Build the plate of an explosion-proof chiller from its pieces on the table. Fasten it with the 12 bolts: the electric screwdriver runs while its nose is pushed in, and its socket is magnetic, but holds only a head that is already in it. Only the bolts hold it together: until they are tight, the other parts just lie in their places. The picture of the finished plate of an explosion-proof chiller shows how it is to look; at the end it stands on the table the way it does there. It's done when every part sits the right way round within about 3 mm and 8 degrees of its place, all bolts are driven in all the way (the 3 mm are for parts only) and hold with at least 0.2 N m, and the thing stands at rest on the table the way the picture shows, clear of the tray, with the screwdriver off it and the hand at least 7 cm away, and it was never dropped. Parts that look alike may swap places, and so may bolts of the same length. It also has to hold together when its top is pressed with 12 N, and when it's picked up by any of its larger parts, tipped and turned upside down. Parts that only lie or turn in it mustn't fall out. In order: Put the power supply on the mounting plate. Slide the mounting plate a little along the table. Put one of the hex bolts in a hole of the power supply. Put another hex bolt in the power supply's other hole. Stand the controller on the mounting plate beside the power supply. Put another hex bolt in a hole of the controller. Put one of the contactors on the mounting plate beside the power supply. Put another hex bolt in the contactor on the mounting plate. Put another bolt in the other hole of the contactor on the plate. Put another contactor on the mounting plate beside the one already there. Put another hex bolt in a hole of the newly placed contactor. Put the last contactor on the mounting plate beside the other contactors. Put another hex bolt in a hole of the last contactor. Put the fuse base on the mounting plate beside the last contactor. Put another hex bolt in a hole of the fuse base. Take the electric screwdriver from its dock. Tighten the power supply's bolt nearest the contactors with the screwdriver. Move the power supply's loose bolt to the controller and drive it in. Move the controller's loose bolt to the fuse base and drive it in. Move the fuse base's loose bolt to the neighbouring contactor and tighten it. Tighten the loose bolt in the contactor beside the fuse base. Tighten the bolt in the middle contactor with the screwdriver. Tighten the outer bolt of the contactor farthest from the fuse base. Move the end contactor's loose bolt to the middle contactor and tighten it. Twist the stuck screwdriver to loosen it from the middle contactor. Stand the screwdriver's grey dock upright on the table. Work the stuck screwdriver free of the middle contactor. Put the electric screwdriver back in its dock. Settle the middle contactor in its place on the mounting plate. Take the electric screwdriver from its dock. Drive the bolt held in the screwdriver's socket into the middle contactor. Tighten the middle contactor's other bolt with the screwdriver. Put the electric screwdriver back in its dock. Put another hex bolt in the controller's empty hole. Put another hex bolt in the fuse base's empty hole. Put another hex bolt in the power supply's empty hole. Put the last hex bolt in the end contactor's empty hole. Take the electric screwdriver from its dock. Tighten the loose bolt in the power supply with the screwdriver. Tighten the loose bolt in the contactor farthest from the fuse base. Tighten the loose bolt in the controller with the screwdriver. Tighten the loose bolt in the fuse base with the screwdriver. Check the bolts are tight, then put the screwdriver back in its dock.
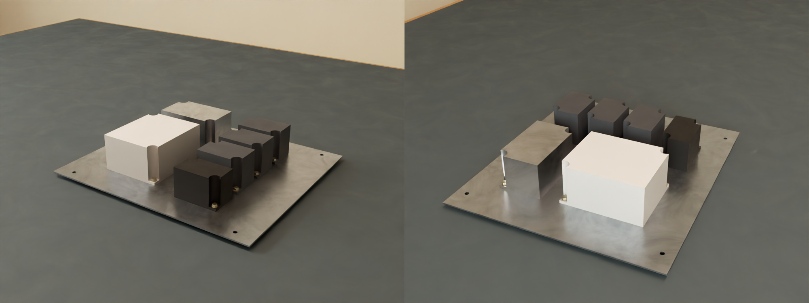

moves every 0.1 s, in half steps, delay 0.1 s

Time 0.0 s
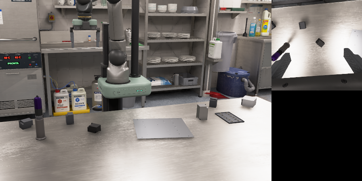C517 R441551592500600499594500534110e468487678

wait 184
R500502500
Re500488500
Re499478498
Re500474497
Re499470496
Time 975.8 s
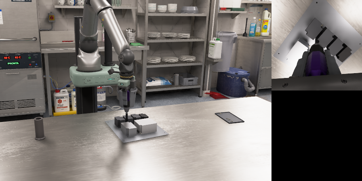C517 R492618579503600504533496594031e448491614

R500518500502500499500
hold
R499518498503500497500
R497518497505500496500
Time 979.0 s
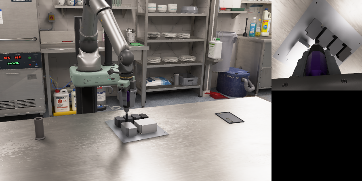C517 R492618578503600506534493594031e446492613

hold
hold
hold
hold
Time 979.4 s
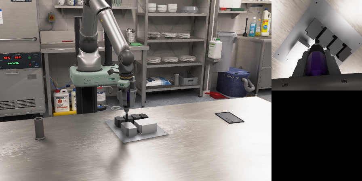C517 R492618578503600506534493594031e446492613

hold
hold
hold
hold
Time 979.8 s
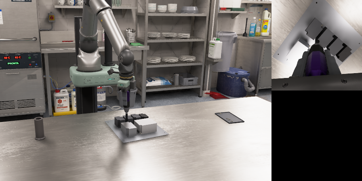C517 R492618578503600506534493594031e446492613

hold
hold
hold
hold
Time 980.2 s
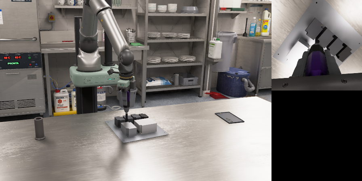C517 R492618578503600506534493594031e446492613

hold
hold
hold
hold
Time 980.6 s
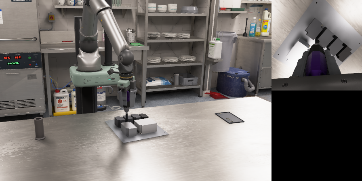C517 R492618578504600506534493594031e446492613

hold
hold
hold
hold
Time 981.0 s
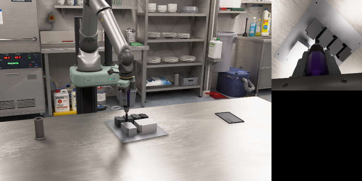C517 R492618578504600506534493594031e446492613

hold
hold
hold
hold
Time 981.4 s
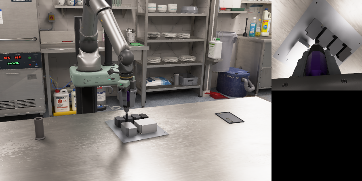C517 R492618578503600506534493594031e446492613

hold
hold
hold
R496520498
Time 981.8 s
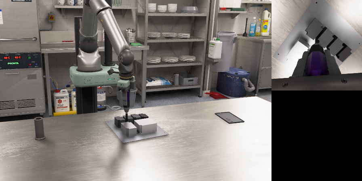C517 R492618578503600506534493594031e446492613

R496522498
R496524498
hold
R496526498
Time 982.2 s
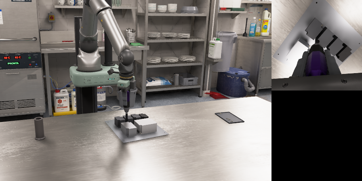C517 R492618578503600506534493594031e447492613

hold
hold
hold
hold
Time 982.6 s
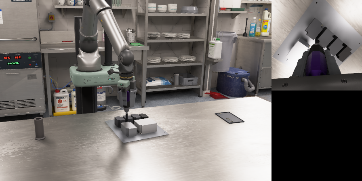C517 R492618578503600506534493594031e446492613

hold
hold
hold
hold
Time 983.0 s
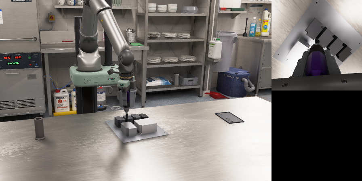C517 R492618578503600506534493594031e446492613

hold
hold
hold
R497526497505500496500
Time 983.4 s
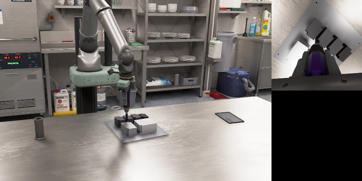C517 R492618578503600506534493594031e446492613

hold
R495526497506500495500
R493526495508500494500
R495526494
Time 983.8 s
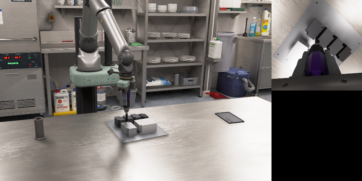C517 R492618577504600507533492594031e446492612

R495526494509500495500
hold
hold
R496526495
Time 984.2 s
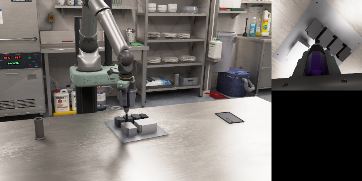C517 R492618577504600508533491594031e445493611

hold
R496526495508502494500
hold
hold
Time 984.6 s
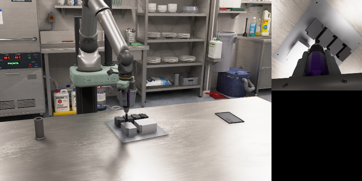C517 R492618577504600509533491594031e445493611

hold
hold
hold
hold
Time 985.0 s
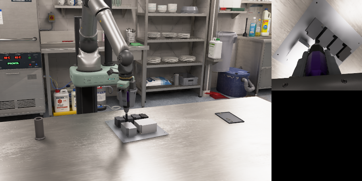C517 R492618577504600509533491594031e445493611

hold
hold
hold
hold
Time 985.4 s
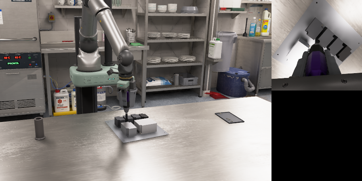C517 R492618577504600509533491594031e445493611

hold
hold
hold
hold
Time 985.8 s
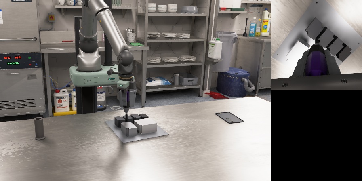C517 R492618577504600509533491594031e445493611

hold
hold
hold
hold
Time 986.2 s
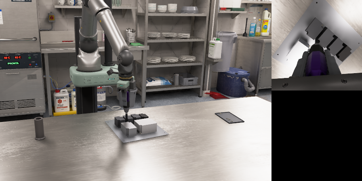C517 R492618577504600509533491594031e445493611

hold
hold
hold
hold
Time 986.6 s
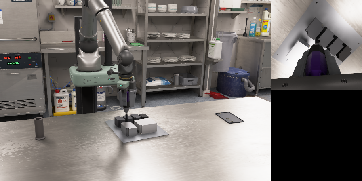C517 R492618577504600509533491594031e445493611

hold
hold
hold
hold
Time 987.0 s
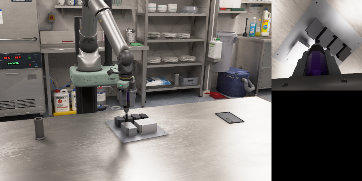C517 R492618577504600509533491594031e445493611

hold
hold
hold
hold
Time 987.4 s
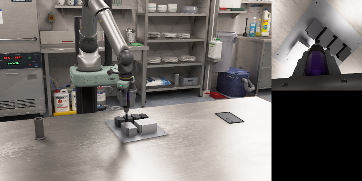C517 R492618577504600508533491594031e445493611

hold
hold
hold
hold
